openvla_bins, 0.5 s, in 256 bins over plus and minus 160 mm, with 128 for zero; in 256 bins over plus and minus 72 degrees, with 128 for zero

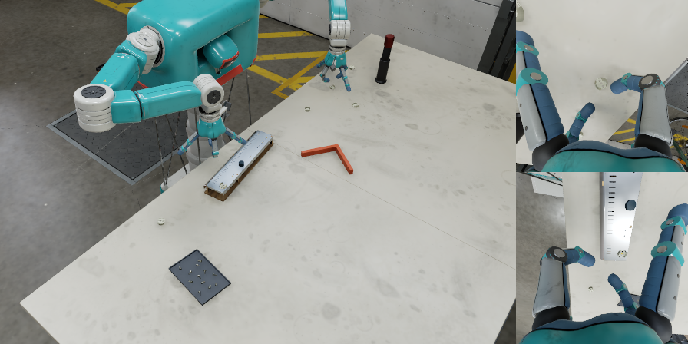R -134 -65 1428, 0 71 70, 25 68 -69, 30, tips 0 -22 111, 95 0 110, 0 22 111, -96 0 108. L 293 -360 1877, 0 72 70, -86 36 -37, 35, tips 0 24 111, 96 0 109, 0 -24 111, -96 0 109. Base. Camera 1091, 0 -71 -70

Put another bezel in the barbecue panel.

128 128 128 128 128 128 59 128 128 128 128 128 128 128 128 128 128 128 128 130 147 150 128 129 129 71 128 128 128 128 128 128 128 128 128 128 128 128 128 128 128
